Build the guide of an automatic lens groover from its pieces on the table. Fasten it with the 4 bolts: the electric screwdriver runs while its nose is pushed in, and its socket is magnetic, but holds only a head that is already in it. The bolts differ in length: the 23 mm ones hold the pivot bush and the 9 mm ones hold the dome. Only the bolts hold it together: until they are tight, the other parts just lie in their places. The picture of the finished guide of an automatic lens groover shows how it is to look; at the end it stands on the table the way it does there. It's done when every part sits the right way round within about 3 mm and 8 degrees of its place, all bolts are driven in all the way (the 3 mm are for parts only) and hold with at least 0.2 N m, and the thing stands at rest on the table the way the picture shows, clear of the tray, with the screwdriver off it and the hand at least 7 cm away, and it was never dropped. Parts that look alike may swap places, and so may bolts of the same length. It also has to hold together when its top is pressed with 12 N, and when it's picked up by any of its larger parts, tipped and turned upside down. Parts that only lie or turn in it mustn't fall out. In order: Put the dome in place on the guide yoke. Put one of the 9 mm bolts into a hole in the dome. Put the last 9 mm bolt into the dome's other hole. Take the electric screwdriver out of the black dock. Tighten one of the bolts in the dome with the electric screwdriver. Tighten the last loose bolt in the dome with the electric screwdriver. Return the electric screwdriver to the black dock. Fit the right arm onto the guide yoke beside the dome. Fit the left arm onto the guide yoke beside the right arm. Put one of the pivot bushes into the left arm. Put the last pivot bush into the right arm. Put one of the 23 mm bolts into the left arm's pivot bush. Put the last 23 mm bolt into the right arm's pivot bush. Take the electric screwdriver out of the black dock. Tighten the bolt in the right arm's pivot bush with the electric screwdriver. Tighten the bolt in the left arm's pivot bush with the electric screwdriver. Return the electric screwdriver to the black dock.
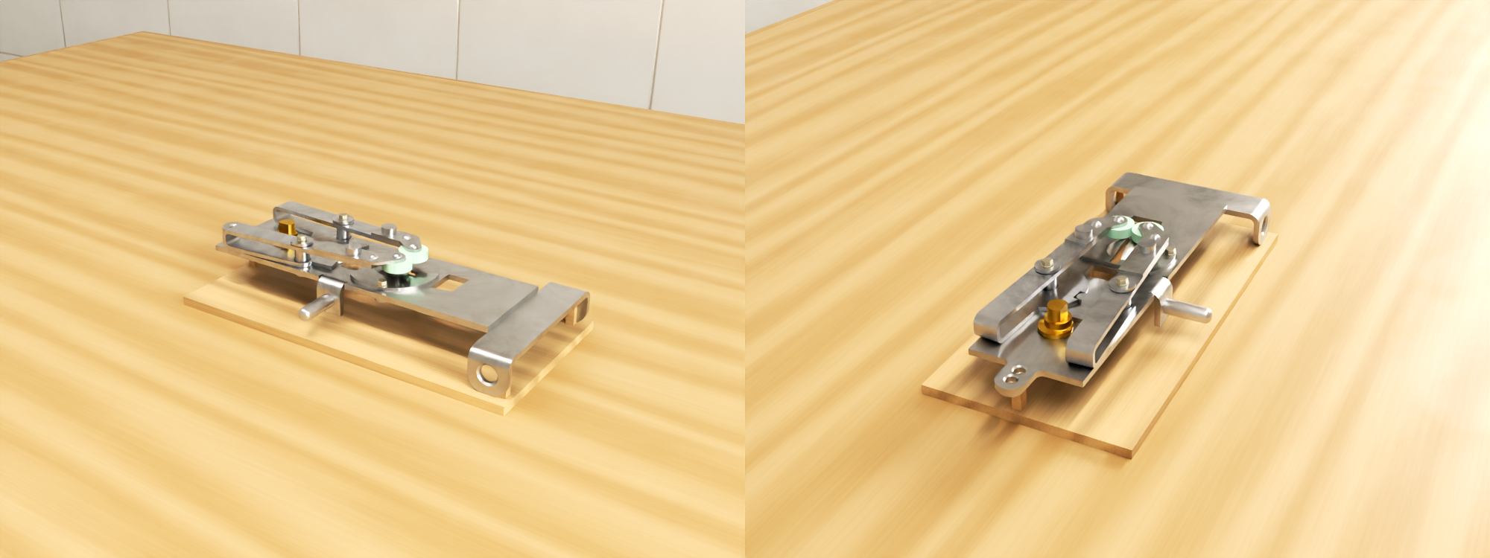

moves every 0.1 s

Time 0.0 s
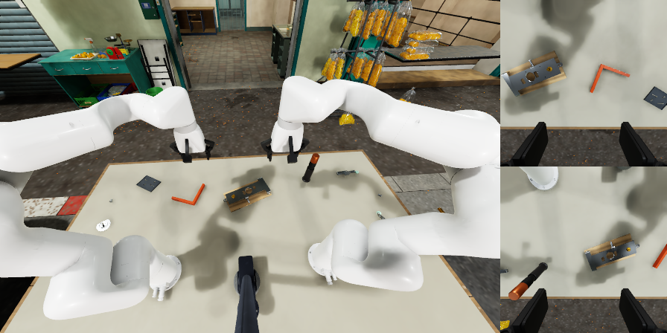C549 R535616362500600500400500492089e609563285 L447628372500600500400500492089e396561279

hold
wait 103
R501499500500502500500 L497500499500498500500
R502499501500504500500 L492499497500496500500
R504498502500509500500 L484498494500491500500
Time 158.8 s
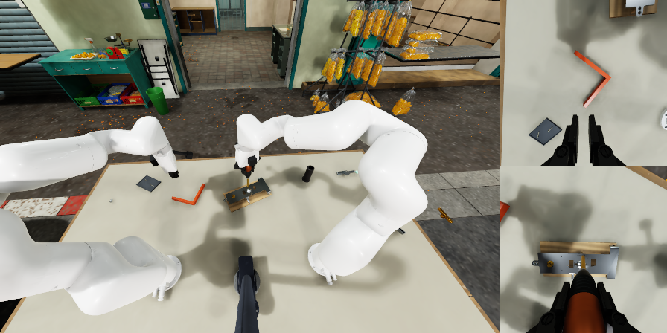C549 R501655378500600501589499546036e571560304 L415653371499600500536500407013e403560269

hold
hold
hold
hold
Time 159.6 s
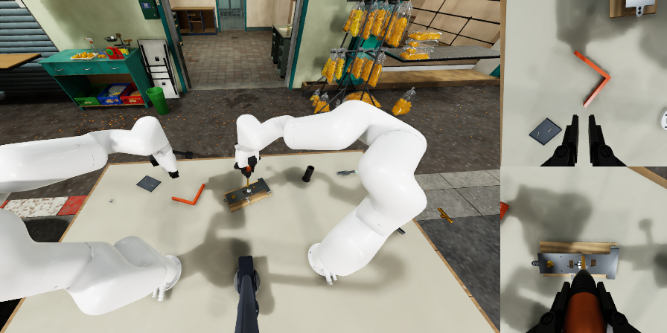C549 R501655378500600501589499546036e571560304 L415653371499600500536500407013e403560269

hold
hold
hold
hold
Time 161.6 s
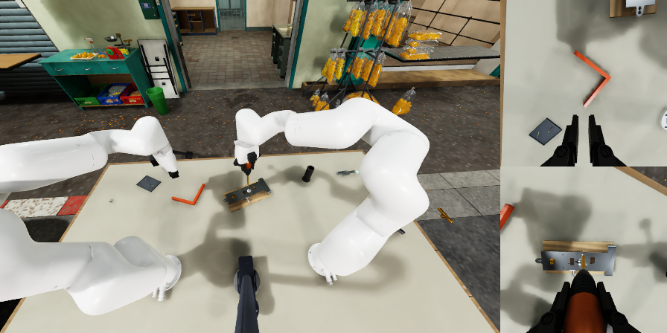C549 R501650378501600500589499546036e572560303 L415653371499600500536500407013e403560269

hold
hold
hold
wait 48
R500497500
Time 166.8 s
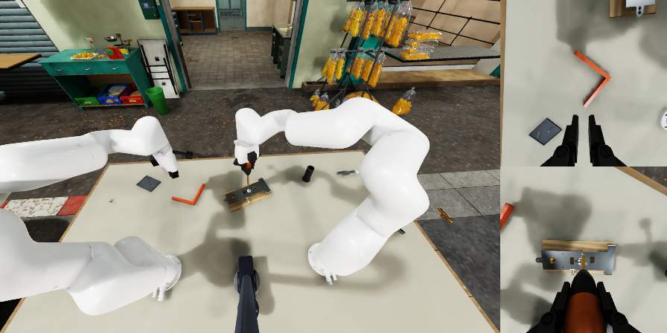C549 R501649378501600500589499546036e572560303 L415653371499600500536500407013e403560269

R500494500
R503489501
R510482503
R520475505
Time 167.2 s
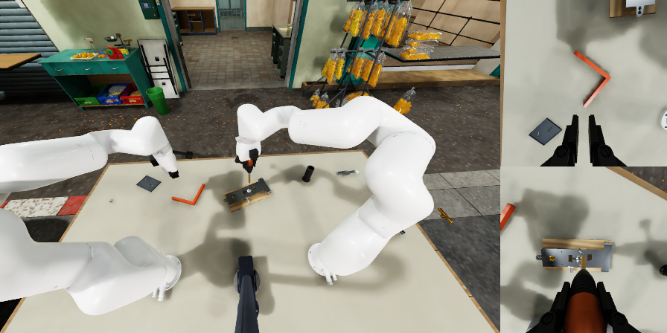C549 R504644379501600501589499546036e573559302 L415653370500600500536500407013e403560269

R529471507
R539472508
R547476511
R551481512
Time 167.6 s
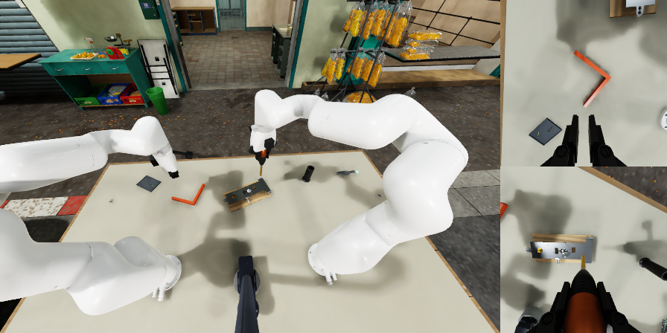C549 R521634383501600500589499546036e579558295 L415653370500600500536500407013e403560269

R553483512
R554486511
R554490511
R556492513
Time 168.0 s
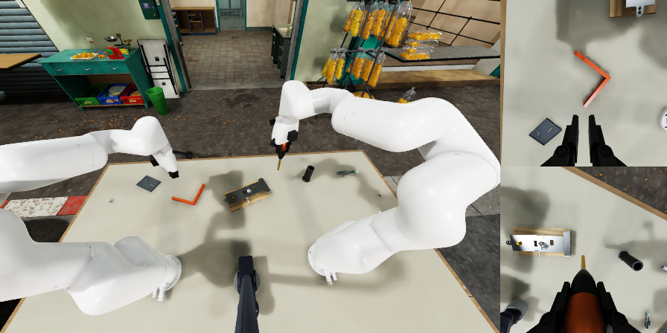C549 R543629388501600500589499546036e584558290 L415653371500600500536500407013e403560269

R555495513
R555498512
R555500511
R556501511
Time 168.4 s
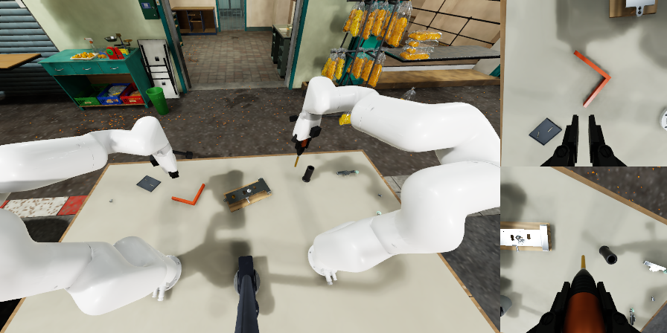C549 R566628393501600500589499546036e586558288 L415653371500600500536500407013e403560269

R554504510
R547509510
R540516509
R529523507501500500500
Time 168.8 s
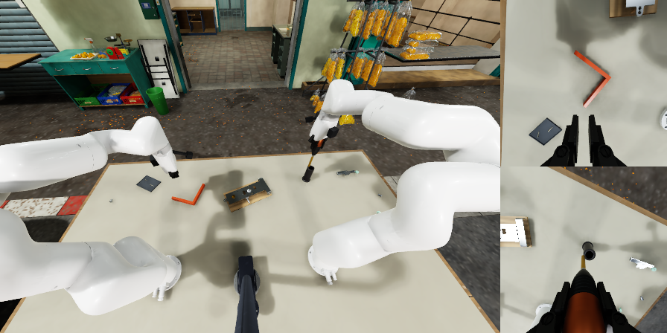C549 R583632396501600500589499546036e587558290 L415653371499600500536500407013e403560269

R517527504
R507529502
R501530501
R500532500
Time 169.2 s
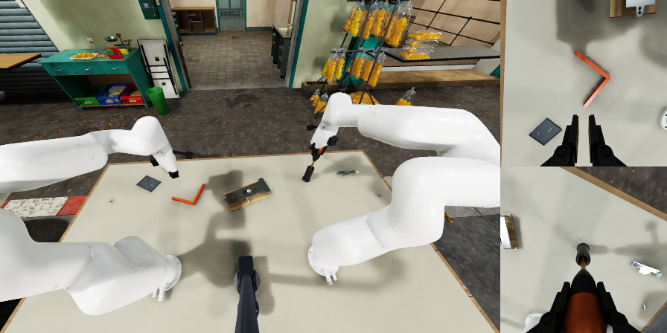C549 R588644397501600501589499546036e586558293 L415653371499600500536500407013e403560269

R499533499
R499531499
R500529500
R500523501
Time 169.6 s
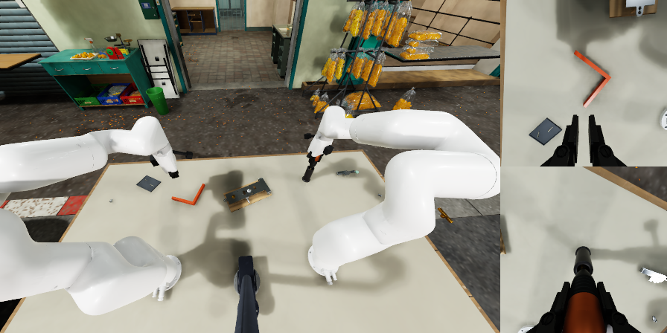C549 R588659397501600501589499546036e585558297 L415653371499600500536500407013e403560269

R500516500
R500509500
hold
R500502500500500500520
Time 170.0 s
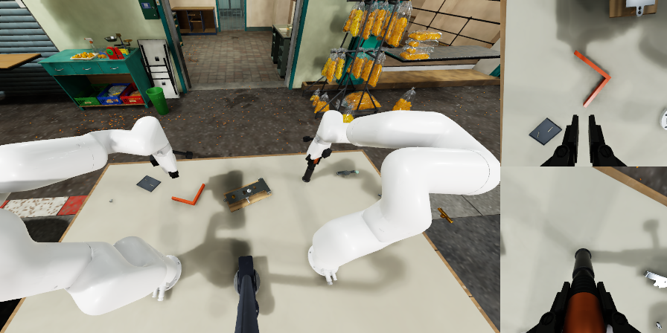C549 R588662398501600501589499546036e584558299 L415653371499600500536500407013e403560269

hold
hold
hold
hold
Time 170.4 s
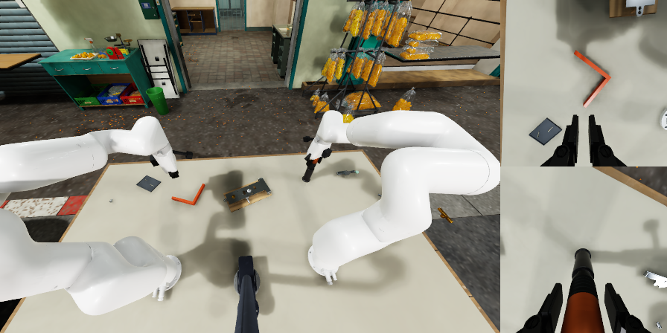C549 R588662398501600501589499546056e584558299 L415653371499600500536500407013e403560269

hold
hold
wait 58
R500497500
R500492500
